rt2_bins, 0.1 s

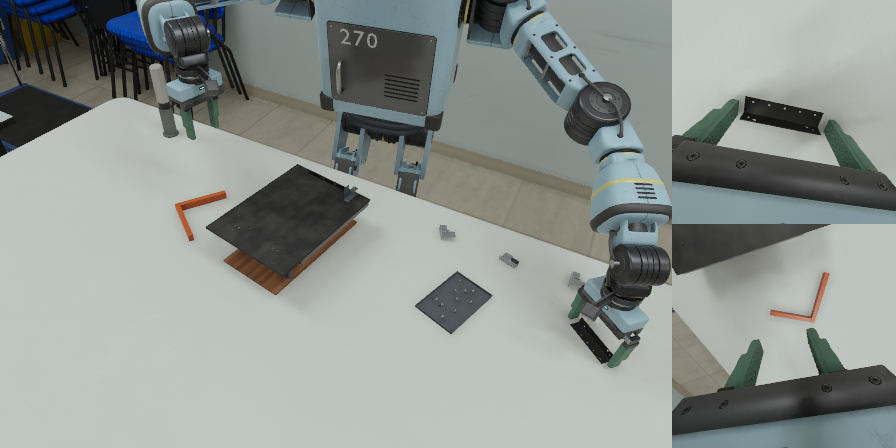R 393 -324 237, 0 0 -100, 94 -35 0, 56. L 499 585 16, 0 1 -100, -81 -59 0, 110. Base. Camera 1220 262 826, -71 -22 -67, -32 95 3

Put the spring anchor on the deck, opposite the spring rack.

0 128 128 128 128 128 128 124 128 129 127 128 128 128 1 128 128 128
